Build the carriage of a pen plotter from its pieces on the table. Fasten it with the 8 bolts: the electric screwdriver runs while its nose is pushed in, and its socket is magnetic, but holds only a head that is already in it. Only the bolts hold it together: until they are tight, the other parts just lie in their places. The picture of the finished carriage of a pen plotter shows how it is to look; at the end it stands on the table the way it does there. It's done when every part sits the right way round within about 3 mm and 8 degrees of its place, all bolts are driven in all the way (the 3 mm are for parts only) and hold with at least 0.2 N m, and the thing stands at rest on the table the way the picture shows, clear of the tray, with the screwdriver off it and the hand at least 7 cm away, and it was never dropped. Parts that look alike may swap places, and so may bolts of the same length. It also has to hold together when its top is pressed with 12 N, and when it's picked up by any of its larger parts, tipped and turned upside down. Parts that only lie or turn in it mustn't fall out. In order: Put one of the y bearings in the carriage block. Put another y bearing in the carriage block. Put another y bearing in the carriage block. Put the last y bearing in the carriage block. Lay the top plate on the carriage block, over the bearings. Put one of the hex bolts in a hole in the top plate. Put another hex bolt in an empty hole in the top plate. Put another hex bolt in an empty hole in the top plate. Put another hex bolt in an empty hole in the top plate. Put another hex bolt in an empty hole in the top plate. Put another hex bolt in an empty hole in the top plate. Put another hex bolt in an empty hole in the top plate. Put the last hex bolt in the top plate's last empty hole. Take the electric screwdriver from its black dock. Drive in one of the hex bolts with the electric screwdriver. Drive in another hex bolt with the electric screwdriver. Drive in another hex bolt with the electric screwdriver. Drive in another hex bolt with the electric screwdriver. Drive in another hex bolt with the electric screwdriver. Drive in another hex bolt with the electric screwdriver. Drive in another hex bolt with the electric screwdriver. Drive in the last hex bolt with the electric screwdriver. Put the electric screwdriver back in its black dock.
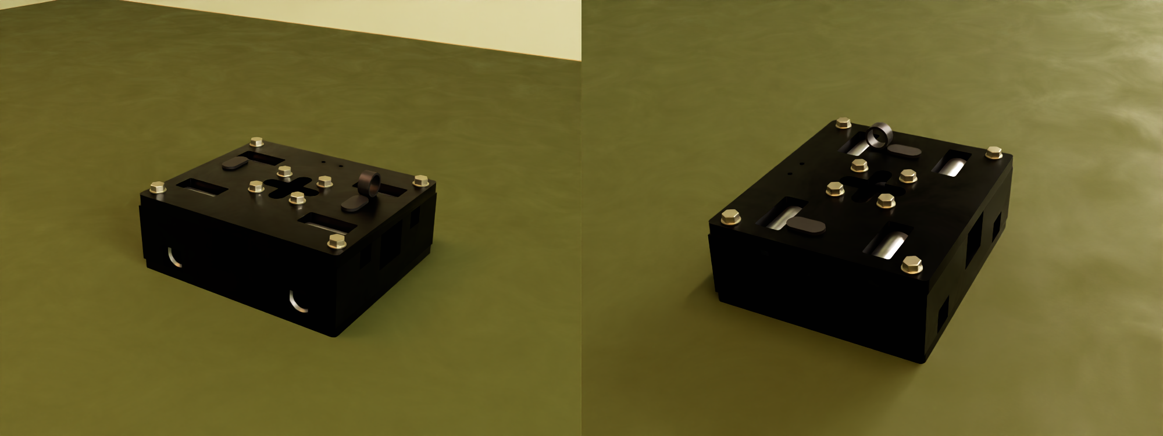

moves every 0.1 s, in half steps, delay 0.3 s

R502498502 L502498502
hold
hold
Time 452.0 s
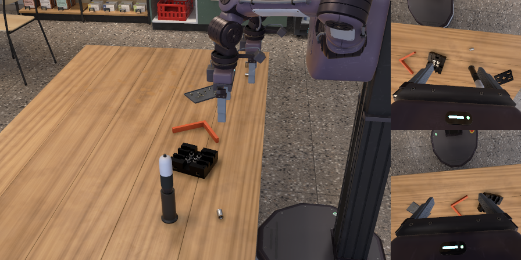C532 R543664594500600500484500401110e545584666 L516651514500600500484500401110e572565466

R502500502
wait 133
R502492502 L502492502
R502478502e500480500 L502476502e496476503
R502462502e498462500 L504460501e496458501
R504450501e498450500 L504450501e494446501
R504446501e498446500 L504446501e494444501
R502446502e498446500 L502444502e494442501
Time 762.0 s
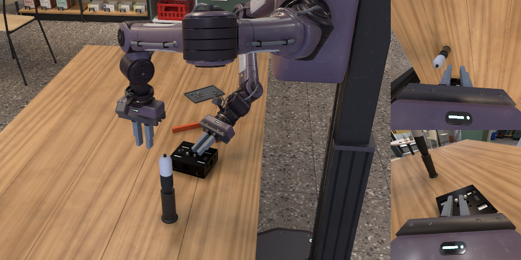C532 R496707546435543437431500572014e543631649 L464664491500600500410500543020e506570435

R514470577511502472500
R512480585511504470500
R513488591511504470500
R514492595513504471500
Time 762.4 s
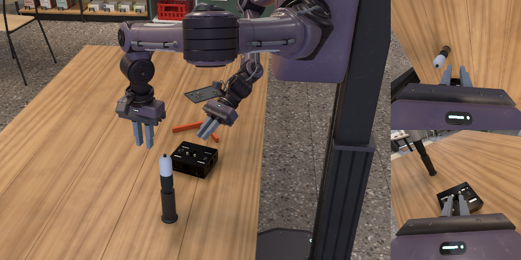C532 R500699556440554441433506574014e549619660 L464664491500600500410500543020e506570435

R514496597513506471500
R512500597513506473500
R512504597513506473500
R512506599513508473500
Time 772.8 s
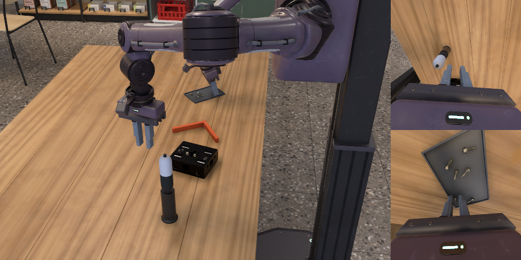C532 R515722671525597505475501597013e550602667 L464664491500600500410500543020e506570436

R500468500
R502486500
hold
hold
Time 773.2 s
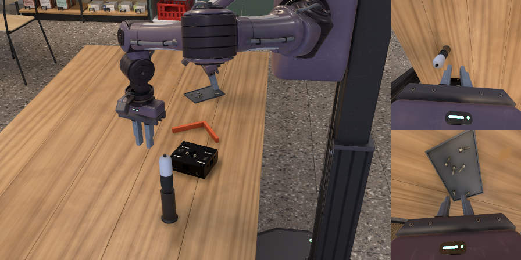C532 R515713672525597506475500597027e552597668 L464664491500600500410500543020e506569436

hold
hold
hold
hold
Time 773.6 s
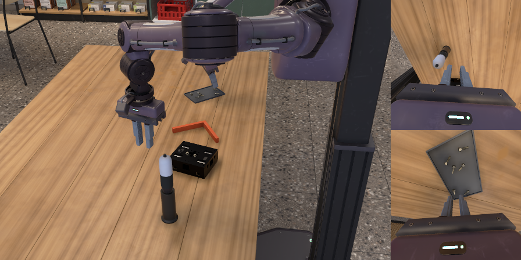C532 R515713672525597506475500597015e553596668 L464664491500600500410500543020e506569436

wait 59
R502494502500508500500
R501490508500520502500
R501488518500538502500
R501490528500552502500
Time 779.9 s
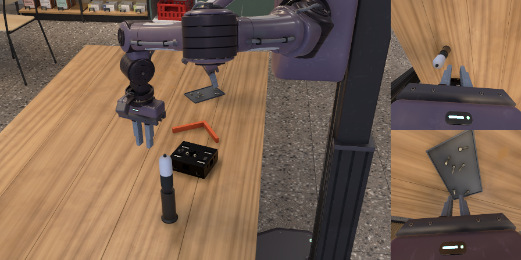C532 R515713672525597506475500597015e553597668 L464664491500600500410500543020e506569436

R500498531500558500500
R501506528500554498500
R502508520500540498500
R502504510500526500500
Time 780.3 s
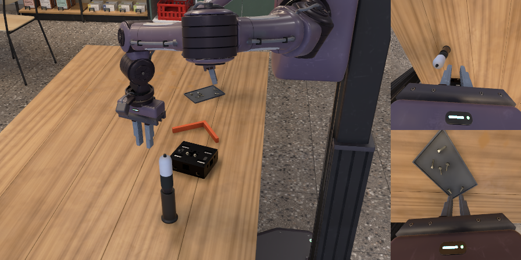C532 R515711677525597498507500600015e554597669 L464664491500600500410500543020e506569435

R500502502
hold
R502498498500500500500
hold
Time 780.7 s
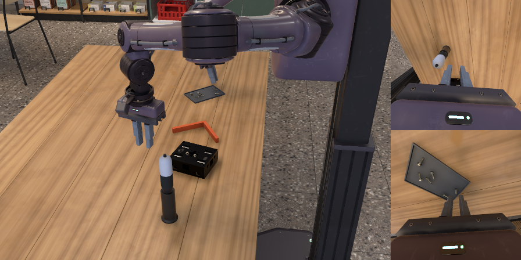C532 R514713681524597491534500594015e553599668 L464664491500600500410500543020e506569436

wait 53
R502500500
R502508500500502500500
R504518497500504500503
R502528498500504502500
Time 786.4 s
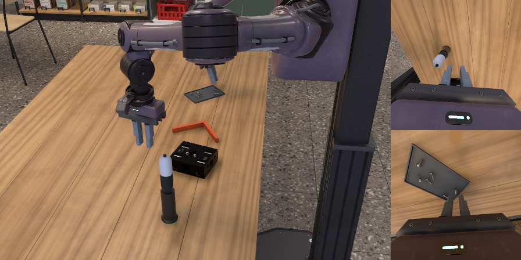C532 R514713681524597491534501594015e552599668 L464664491500600500410500543020e506569435

R502532498500504502500
R502528500502502500495
R502520500
R502510498
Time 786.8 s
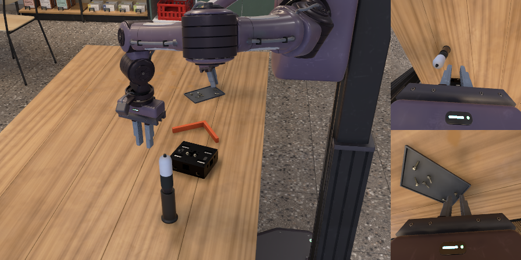C532 R514718681524597490537501593018e551602667 L464664491500600500410500543020e506569435

R502504498500500500505
hold
hold
R500500498500500502487
